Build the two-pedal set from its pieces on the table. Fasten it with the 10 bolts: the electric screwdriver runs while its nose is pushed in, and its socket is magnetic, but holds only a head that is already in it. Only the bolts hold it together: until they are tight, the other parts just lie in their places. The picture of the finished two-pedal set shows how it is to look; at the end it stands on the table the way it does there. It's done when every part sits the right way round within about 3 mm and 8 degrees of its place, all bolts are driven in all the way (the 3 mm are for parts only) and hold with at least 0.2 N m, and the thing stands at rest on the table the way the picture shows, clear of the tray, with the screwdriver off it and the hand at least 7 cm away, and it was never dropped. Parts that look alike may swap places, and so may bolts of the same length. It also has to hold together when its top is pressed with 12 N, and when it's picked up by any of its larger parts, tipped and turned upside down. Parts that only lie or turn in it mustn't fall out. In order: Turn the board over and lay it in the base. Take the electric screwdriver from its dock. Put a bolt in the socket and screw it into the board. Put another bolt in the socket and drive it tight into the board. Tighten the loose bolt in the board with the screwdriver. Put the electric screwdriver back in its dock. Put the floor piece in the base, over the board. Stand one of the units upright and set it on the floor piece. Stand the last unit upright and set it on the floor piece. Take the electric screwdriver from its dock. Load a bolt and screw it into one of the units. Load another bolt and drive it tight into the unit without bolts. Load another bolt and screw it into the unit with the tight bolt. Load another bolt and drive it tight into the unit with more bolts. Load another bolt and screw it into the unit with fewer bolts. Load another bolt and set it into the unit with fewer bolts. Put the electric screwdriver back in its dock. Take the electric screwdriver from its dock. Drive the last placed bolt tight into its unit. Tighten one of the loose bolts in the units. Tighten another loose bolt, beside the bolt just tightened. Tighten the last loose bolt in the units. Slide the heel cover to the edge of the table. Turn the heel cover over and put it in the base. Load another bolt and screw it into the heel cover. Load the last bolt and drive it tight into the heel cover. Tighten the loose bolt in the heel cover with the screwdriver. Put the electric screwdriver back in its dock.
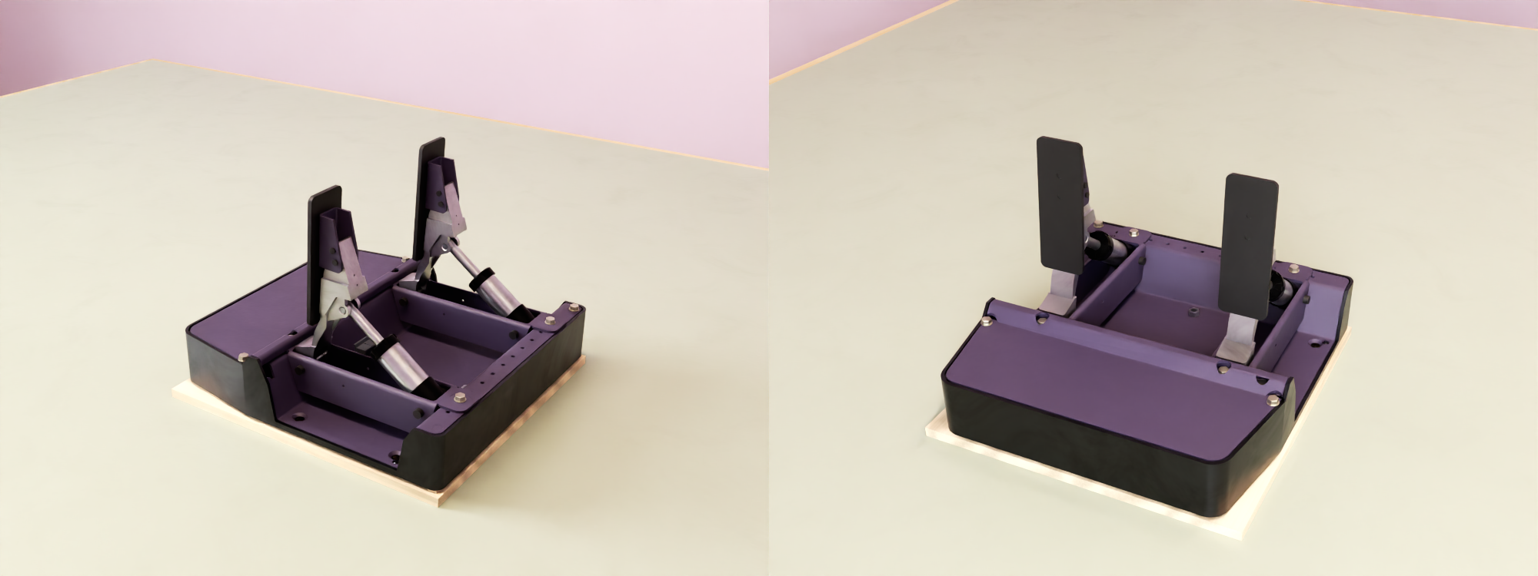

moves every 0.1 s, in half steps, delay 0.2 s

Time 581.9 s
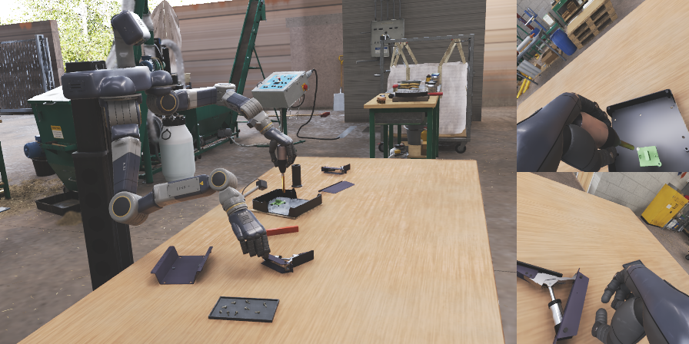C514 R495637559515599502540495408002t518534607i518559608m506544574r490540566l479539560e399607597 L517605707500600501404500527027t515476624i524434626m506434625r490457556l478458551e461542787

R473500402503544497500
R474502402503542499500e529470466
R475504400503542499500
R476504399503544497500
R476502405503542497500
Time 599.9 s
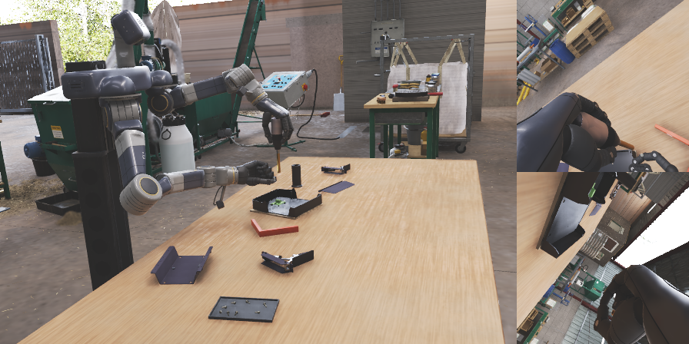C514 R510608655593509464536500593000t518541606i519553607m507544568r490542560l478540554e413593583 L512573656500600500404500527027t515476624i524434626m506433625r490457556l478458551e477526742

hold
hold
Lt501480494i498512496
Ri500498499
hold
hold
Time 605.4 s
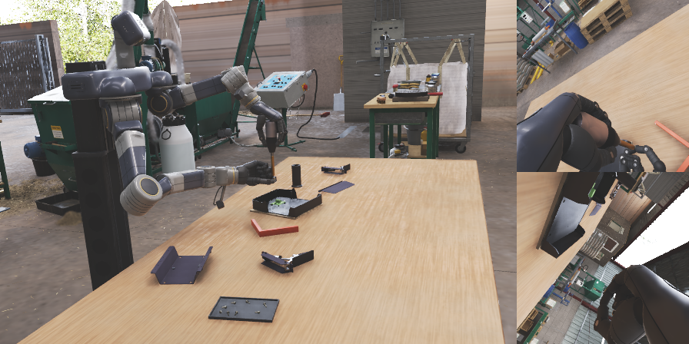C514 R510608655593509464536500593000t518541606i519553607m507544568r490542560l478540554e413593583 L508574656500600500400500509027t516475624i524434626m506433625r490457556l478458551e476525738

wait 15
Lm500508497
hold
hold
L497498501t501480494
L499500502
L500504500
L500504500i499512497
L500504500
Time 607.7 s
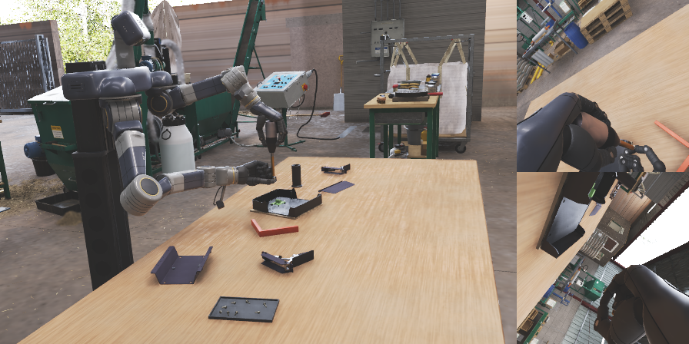C514 R510608655593509464536500593000t518541606i519553607m507544568r490542560l478540554e413593583 L508575656500600500400500509027t515476624i523434626m506433625r490457556l478458551e476525738

L500502500
L498502499
L497500501
L497500503
hold
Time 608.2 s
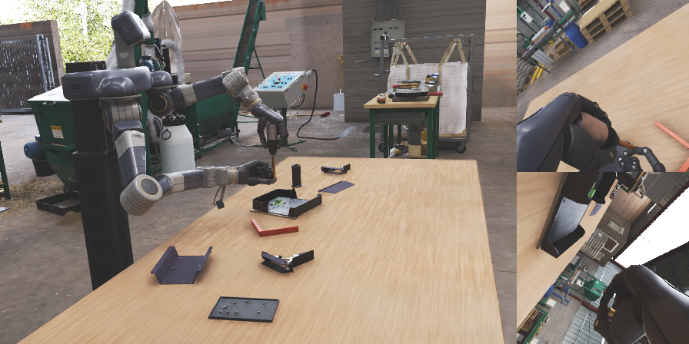C514 R510608655593509464536500593000t518541606i519553607m507544568r490542560l478540554e413593583 L508576655500600501400500509027t515476624i524434626m506433625r490457556l478458551e476526737

L497498501500498500500
L497498501500492500500
L497498503500486500500
L497498503500482500500
L497498503501486498500
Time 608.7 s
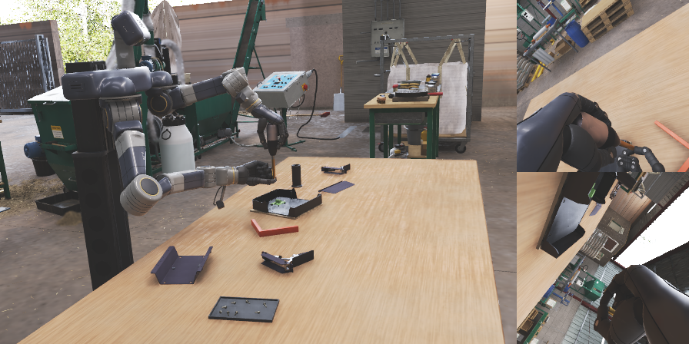C514 R510608655593509464536500593000t518541606i519553607m507544568r490542560l478540554e413593583 L508577656500600500400500505027t515476624i524434626m506433625r490457556l478458551e476526736

L497498503501504498500
L497498501500526500500e502498524
L497498503500536500500
R499498502 L494498504500536500500
L495498502500530500500
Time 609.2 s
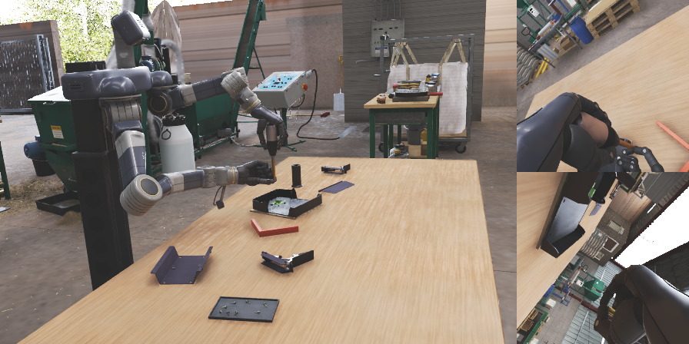C514 R510607655593509464536500593000t518541606i519553608m507544568r490542560l478540554e413593583 L508577656500600501401500510027t515476624i524434626m506433625r490457556l478458551e477526739

L496496501500522500500i498512496
L496498501499500502500
L497498503499478502500t502480494e498492482
L499498504500468500500
L499498502500464500500
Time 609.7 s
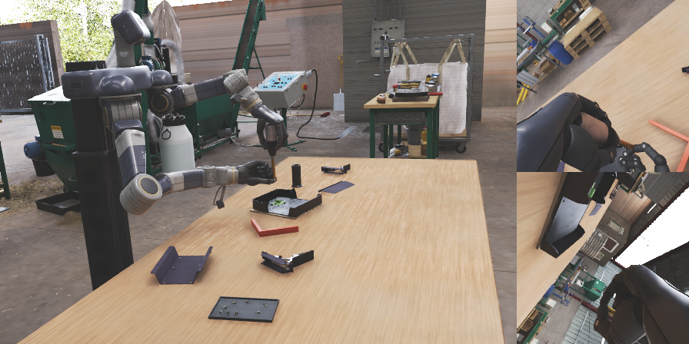C514 R510607655593509464536500593000t518541606i519553607m507544568r490542560l478540554e413593583 L508577656500600501404500527027t515476624i524434626m506433625r490457556l478458551e477527742

L499498502500462500500
R497498501 L499498502502464501500
L499498502502474501500
L497498501500486500500t502480495
L497496501500506500500e501494504
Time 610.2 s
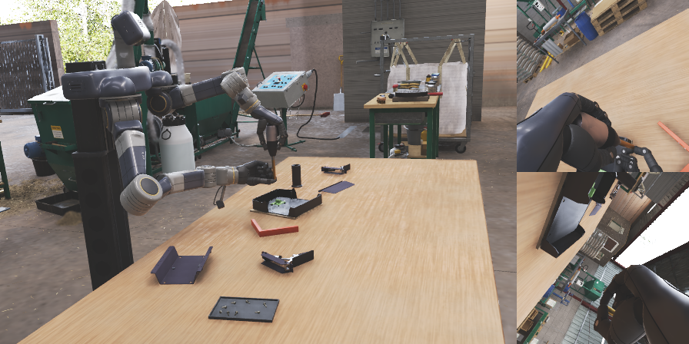C514 R510607655593509464536500593000t518541606i519553608m507544568r490542560l478540554e413593583 L508578656500600501400500492027t515476624i524434626m506433625r490457556l478458551e476526732

L496496501500526500500
L495498502500538500500
L495500502500540500500
Rt499502499 L497498503500532500500
L497496503500520500500
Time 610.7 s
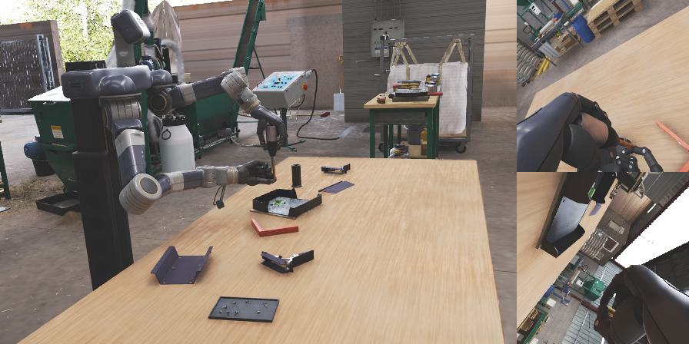C514 R510607655593509464536500593000t518541606i519553608m507544568r490542560l478540554e412593583 L508578656500600501400500509027t515476624i524434626m506433625r490457556l478458551e477527738

L497498501499500502500e498496499
L497498501499482502500
L497498501500478500500
L497496501500480500500
L499494504
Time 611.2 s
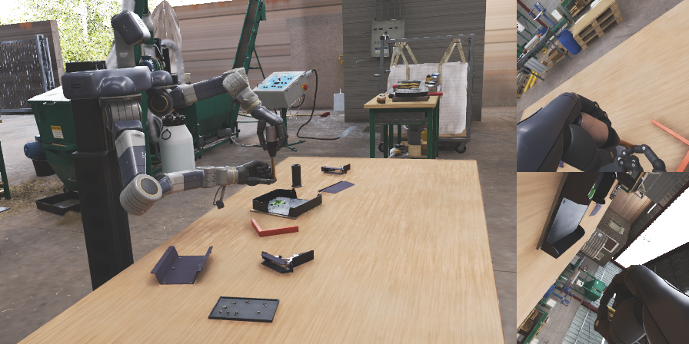C514 R510608655593510464536500593000t517541606i519553608m507544568r490542560l478540554e413593583 L508578656500600501401500515027t515476624i524434626m506433625r490457556l478458551e477526739

L499492504
L497488501
L497484501
L497482501
L501484503
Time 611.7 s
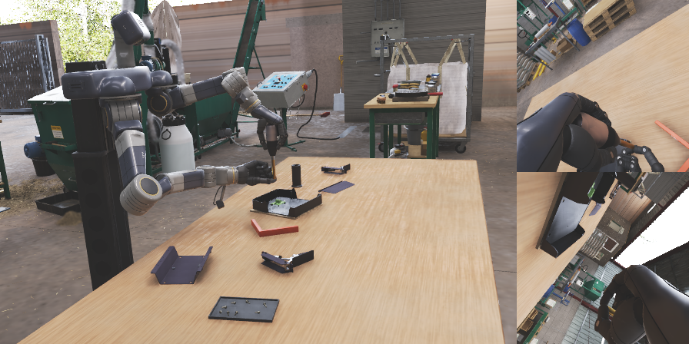C514 R510607655593509464536500593000t517541606i519553608m507544568r490542560l478540554e413593583 L508577656500600500400500506027t515476624i524434626m506433625r490457556l478458551e476526737

Rt501501499 L508484503t503479494
L516482501
L493500502
Rt501501500
hold
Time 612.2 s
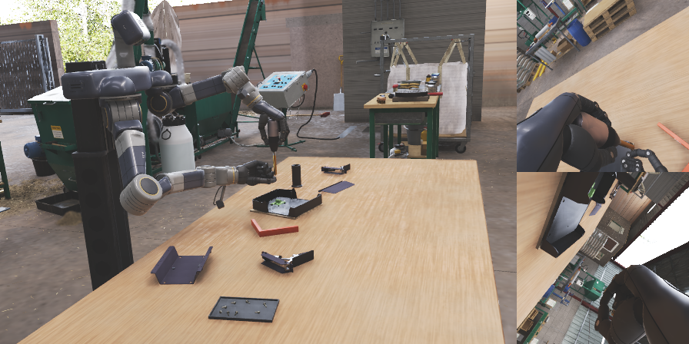C514 R510607655593509464536500593000t517541605i519553607m507544568r490542560l478540554e413593583 L510573656500600501400500506027t516476624i524434626m506434625r490457556l478458551e476525736

Lt502479494
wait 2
Rt500501499 Lm500507497
hold
L499496502
L514488503
L529480502
